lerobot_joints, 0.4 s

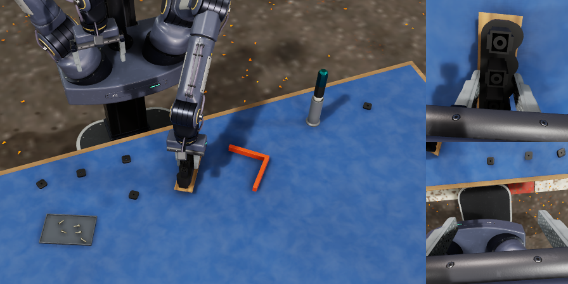R joints -22 7 13 91 -18 94 35, 356 -126 364, -1 -1 -100, 0 -100 1, 110. L joints -14 55 5 79 -29 56 5, 539 55 52, 0 1 -100, -52 -86 -1, 41. Torso joints 455. Base. Camera 1578 -270 1469, -59 23 -77, 35 94 1
{"right_j1.pos": -21.5, "right_j2.pos": 6.9, "right_j3.pos": 12.6, "right_j4.pos": 90.6, "right_j5.pos": -18.0, "right_j6.pos": 94.1, "right_j7.pos": 34.7, "right_grip.pos": 100, "left_j1.pos": -14.2, "left_j2.pos": 54.7, "left_j3.pos": 5.0, "left_j4.pos": 79.4, "left_j5.pos": -28.6, "left_j6.pos": 55.8, "left_j7.pos": 4.7, "left_grip.pos": 37, "t1.pos": 455.0, "forward.pos": 0.0, "left.pos": 0.0, "turn_left.pos": 0.0}

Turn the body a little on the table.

{"right_j1.pos": -21.5, "right_j2.pos": 6.9, "right_j3.pos": 12.6, "right_j4.pos": 90.6, "right_j5.pos": -18.0, "right_j6.pos": 94.1, "right_j7.pos": 34.7, "right_grip.pos": 100, "left_j1.pos": -14.5, "left_j2.pos": 51.2, "left_j3.pos": 6.9, "left_j4.pos": 80.8, "left_j5.pos": -29.0, "left_j6.pos": 58.6, "left_j7.pos": -0.3, "left_grip.pos": 28, "t1.pos": 455.0, "forward.pos": 0.0, "left.pos": 0.0, "turn_left.pos": 0.0}
